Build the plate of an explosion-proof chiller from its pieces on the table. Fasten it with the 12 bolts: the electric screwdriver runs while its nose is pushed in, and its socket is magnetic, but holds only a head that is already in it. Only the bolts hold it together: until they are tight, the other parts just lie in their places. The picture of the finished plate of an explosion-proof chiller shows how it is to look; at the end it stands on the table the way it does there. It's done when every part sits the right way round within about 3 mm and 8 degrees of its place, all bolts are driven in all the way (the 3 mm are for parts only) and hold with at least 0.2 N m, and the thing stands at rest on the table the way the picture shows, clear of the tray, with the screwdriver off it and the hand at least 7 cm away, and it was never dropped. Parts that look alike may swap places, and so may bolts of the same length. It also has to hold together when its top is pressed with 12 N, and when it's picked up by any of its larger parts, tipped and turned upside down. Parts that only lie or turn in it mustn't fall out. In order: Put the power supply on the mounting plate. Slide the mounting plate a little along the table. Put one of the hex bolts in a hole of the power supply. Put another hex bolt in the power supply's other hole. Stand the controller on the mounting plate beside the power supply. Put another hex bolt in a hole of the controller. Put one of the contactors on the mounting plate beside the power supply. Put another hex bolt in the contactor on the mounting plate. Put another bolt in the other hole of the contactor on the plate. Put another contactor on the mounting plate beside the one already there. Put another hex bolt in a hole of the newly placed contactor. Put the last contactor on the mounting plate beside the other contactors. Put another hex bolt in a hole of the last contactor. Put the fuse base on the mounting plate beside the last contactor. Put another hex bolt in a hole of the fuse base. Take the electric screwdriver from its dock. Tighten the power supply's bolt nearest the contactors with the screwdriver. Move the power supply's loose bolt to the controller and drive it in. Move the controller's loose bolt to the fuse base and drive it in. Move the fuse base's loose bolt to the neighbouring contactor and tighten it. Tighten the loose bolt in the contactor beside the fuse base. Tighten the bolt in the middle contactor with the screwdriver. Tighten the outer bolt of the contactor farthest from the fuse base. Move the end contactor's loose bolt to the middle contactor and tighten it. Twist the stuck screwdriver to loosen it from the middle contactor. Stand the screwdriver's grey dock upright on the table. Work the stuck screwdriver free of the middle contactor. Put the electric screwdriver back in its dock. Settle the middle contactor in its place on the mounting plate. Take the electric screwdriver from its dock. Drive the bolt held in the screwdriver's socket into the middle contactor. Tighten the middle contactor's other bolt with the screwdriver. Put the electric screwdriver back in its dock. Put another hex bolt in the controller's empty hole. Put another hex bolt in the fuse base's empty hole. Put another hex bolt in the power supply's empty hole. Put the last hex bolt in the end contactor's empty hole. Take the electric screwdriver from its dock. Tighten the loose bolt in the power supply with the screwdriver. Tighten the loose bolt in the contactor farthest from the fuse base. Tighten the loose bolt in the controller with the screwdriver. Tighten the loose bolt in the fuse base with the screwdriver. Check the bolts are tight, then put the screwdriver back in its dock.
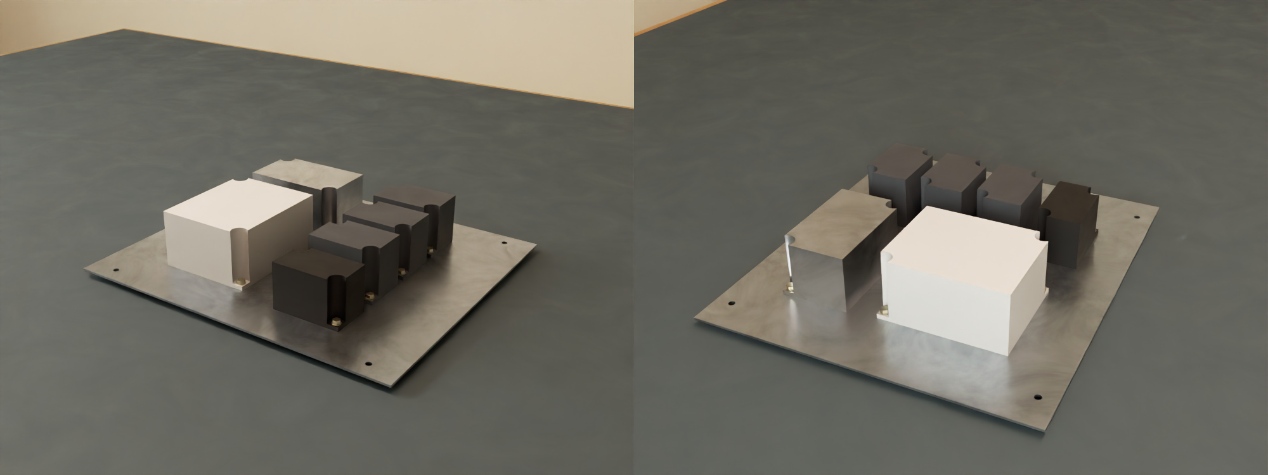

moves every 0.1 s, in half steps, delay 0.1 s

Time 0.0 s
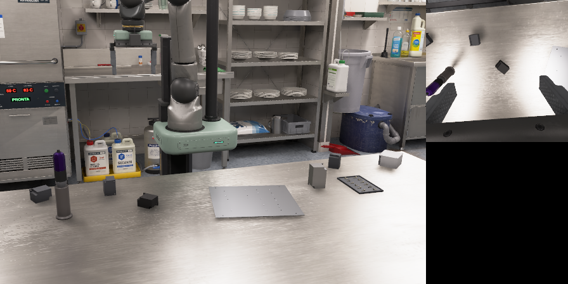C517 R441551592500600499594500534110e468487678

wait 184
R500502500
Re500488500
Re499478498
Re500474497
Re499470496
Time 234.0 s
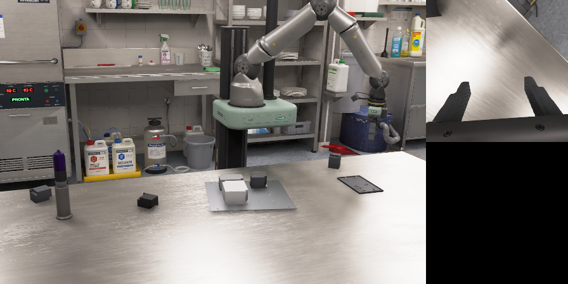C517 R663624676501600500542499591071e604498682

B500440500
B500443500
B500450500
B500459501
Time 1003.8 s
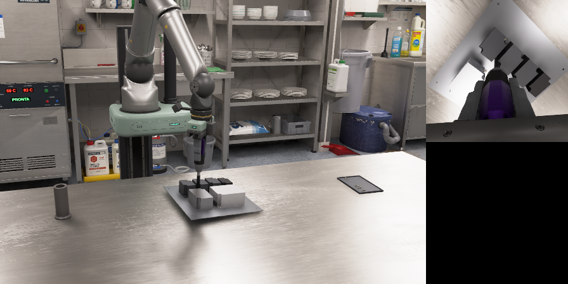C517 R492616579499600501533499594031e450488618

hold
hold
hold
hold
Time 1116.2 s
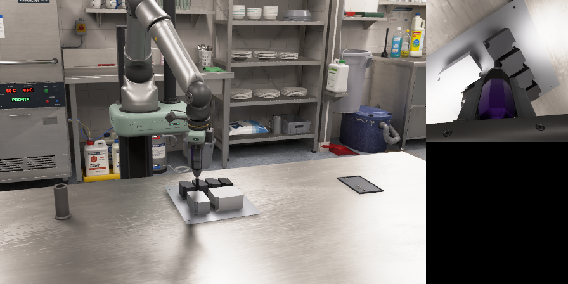C517 R491618574501598519508481598031e444498606

hold
R499516493
hold
hold
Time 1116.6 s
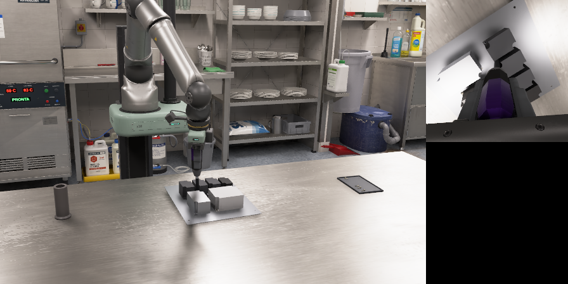C517 R491619574502598519508481598032e444498606

hold
hold
hold
hold
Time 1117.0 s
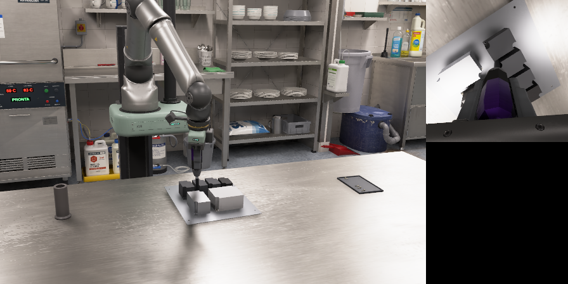C517 R491619575501598518508482598032e444498606

hold
hold
hold
hold
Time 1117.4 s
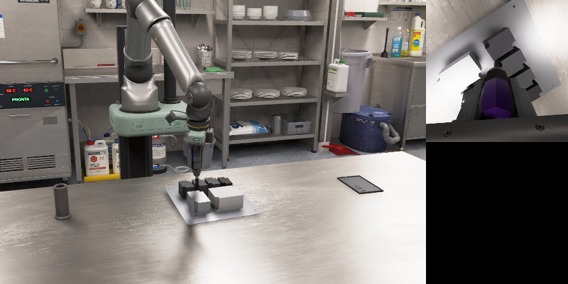C517 R491619574501598519508481598033e444499606

hold
hold
hold
hold
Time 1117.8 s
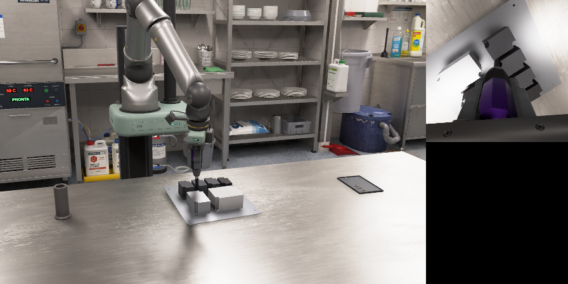C517 R491619574502598519508481598032e444499606

R498514494505502503500
hold
R498512494
hold
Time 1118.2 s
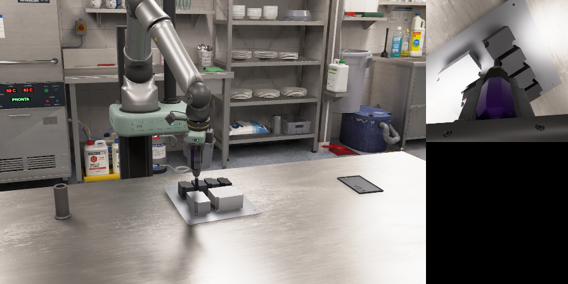C517 R491619574502598518508482598031e444498606

hold
hold
hold
hold
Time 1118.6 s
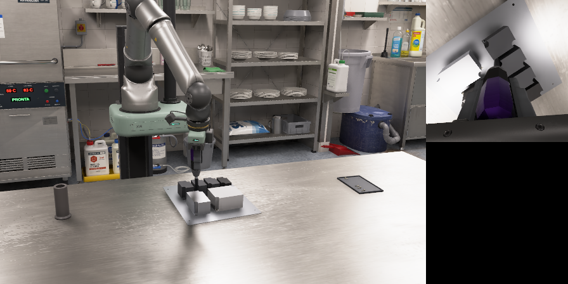C517 R491619574502598518508482598032e444498606

hold
R497514497
R499512496
R499510496
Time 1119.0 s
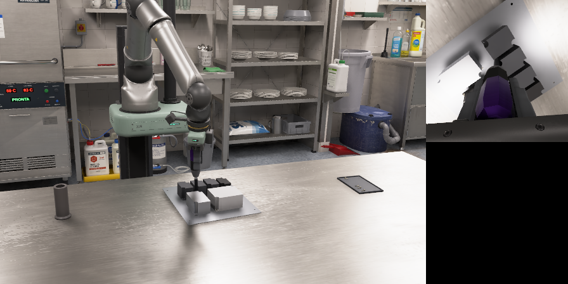C517 R491620574500599517509483598032e444499606

hold
R503508497
hold
hold
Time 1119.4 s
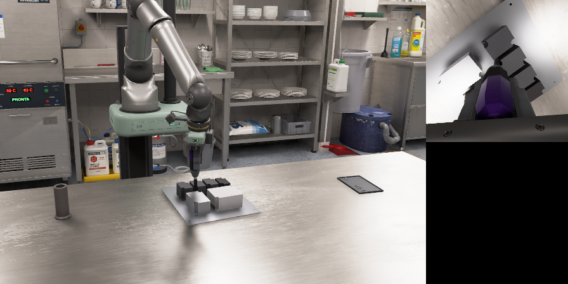C517 R491620574499599517510483598031e445499606

R503508497
hold
hold
hold
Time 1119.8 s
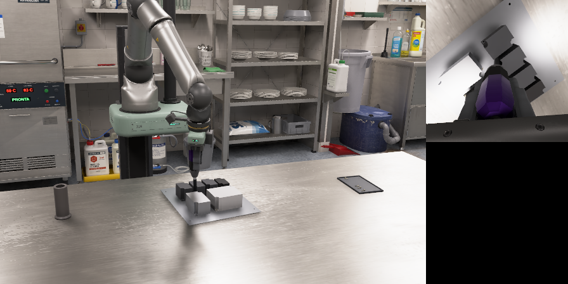C517 R491620574500598517510483598031e445499606

hold
hold
R503510500
hold
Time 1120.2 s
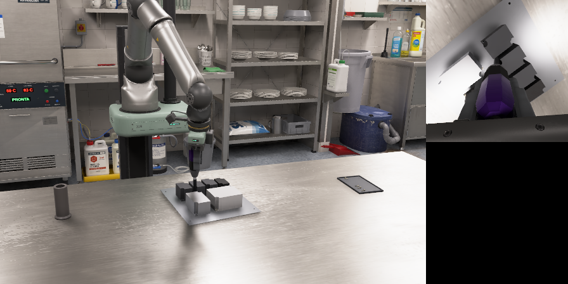C517 R491620574500599517510483598030e445499606

R502508499
R504506499
hold
hold
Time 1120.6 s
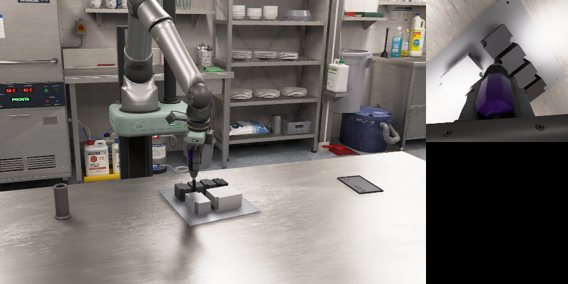C517 R490620573499599516509484598030e445498607

hold
hold
R501506504
R502504506507500499500
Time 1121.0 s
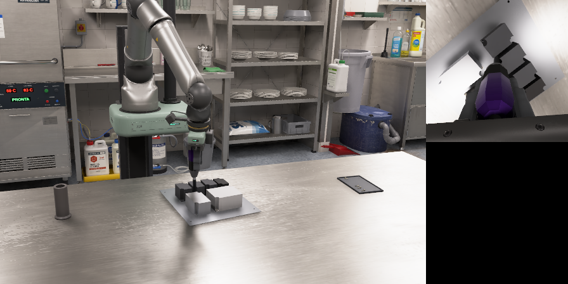C517 R491620573500599517509483598030e445499606

R502500506506500500500
R502496506507500499500
R501494507504500499500
R502488509504498499500
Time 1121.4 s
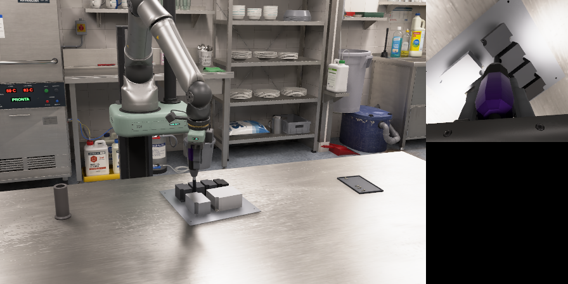C517 R491619574501599514510486599030e445497608

R501486507501500502500
R501484507
R500484503502500499500
R498486501
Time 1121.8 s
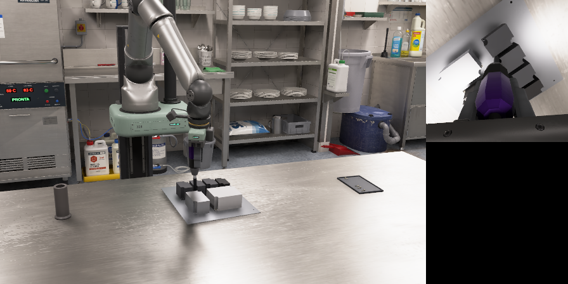C517 R491618575501599513509487599030e445496609

hold
hold
hold
hold
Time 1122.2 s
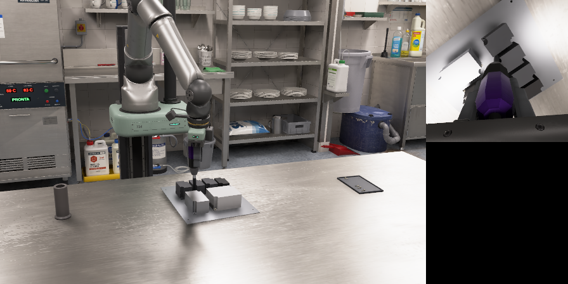C517 R491618575501599513509487599031e445495609

hold
hold
hold
R500490500
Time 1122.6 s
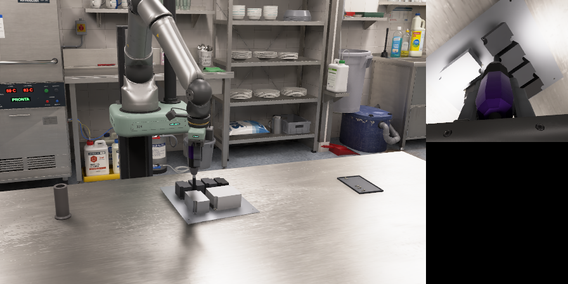C517 R491618575501599514509486599031e445495609

hold
hold
hold
hold
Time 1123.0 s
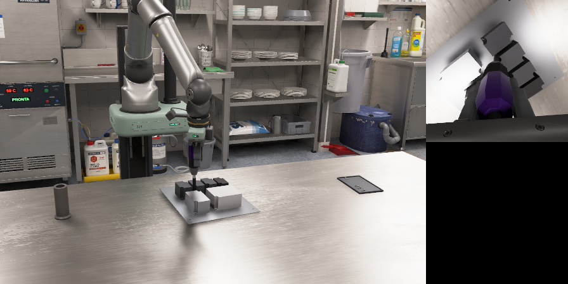C517 R491618575501599514509485599031e445495609

hold
hold
hold
hold
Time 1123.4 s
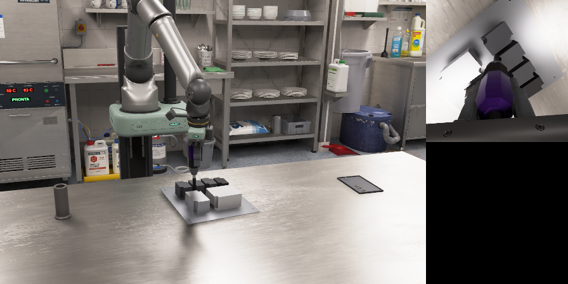C517 R491618576502599514509486599030e444495609

hold
hold
hold
hold
